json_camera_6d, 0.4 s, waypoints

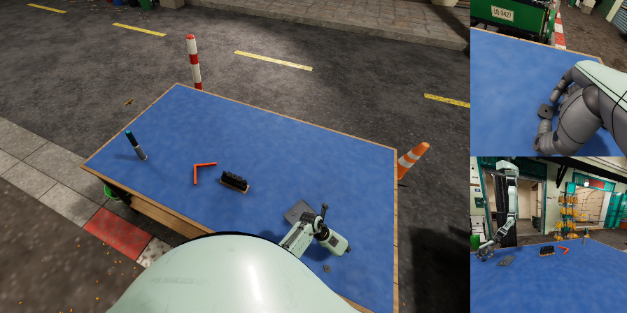R 447 388 930, 23 37 90, 75 53 -40, 22, tips 22 28 128, 23 85 131, 8 52 89, -14 48 79. Base. Camera 989, 0 -61 -79
{"arm": {"position": [0.447, 0.388, 0.930], "rotation": [0.624, -0.765, 0.158, 0.748, 0.526, -0.405], "gripper": 0.022, "thumb": [0.022, 0.028, 0.128], "index": [0.023, 0.085, 0.131], "middle": [0.008, 0.052, 0.089], "ring": [-0.014, 0.048, 0.079]}, "base": [0.000, 0.000, 0.000]}

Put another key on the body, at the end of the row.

{"arm": {"position": [0.454, 0.402, 0.937], "rotation": [0.624, -0.766, 0.157, 0.748, 0.526, -0.405], "gripper": 0.022, "thumb": [0.022, 0.027, 0.128], "index": [0.023, 0.085, 0.131], "middle": [0.008, 0.053, 0.089], "ring": [-0.013, 0.048, 0.080]}, "base": [0.000, 0.000, 0.000]}
